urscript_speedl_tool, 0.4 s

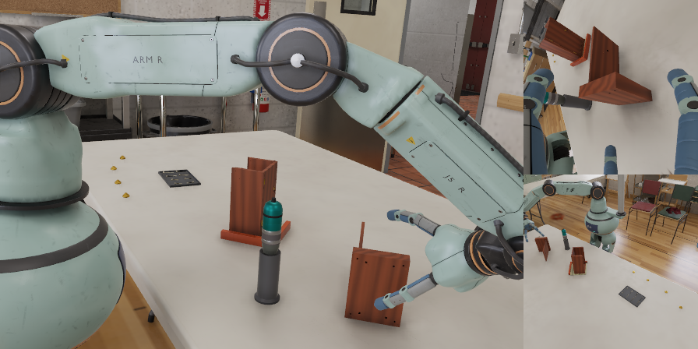R 258 360 722, -33 54 78, 31 84 -45, 142, tips 0 -82 146, 71 41 147, -72 41 147. Base. Camera 494, 2 29 96, 100 -6 0

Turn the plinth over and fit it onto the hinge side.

speedl(in_tool([-0.045, 0.032, 0.018, 0.49, 0.46, 0.17]), a=5)
rq_move(0)
set_thumb([0.000, 0.000, 0.000])
set_index([0.000, 0.000, 0.000])
set_middle([0.000, 0.000, 0.000])
set_base([0.000, 0.000, 0.000])
